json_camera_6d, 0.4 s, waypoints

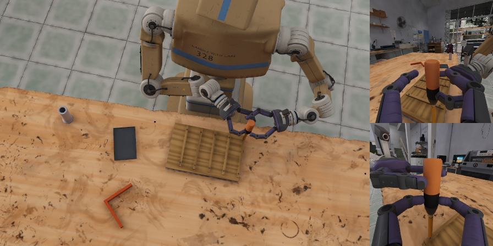R 258 30 1695, 66 72 -20, -75 62 -25, 23, tips 0 -20 130, 0 19 130. L 260 11 1653, -98 18 -9, -20 -91 35, 54, tips 0 36 146, 0 -35 147. Base. Camera 1742, 2 -37 -93
{"right": {"position": [0.258, 0.030, 1.695], "rotation": [0.058, -0.314, -0.948, -0.745, 0.618, -0.251], "gripper": 0.023, "thumb": [0.000, -0.020, 0.130], "index": [0.000, 0.019, 0.130]}, "left": {"position": [0.260, 0.011, 1.653], "rotation": [0.020, -0.362, -0.932, -0.204, -0.914, 0.351], "gripper": 0.054, "thumb": [0.000, 0.036, 0.146], "index": [0.000, -0.035, 0.147]}, "base": [0.000, 0.000, 0.000]}

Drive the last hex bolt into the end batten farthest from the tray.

{"right": {"position": [0.258, 0.030, 1.692], "rotation": [0.058, -0.314, -0.948, -0.746, 0.618, -0.250], "gripper": 0.008, "thumb": [0.000, -0.002, 0.119], "index": [0.000, -0.005, 0.114]}, "left": {"position": [0.260, 0.011, 1.653], "rotation": [0.019, -0.362, -0.932, -0.204, -0.914, 0.351], "gripper": 0.054, "thumb": [0.000, 0.036, 0.146], "index": [0.000, -0.035, 0.147]}, "base": [0.000, 0.000, 0.000]}
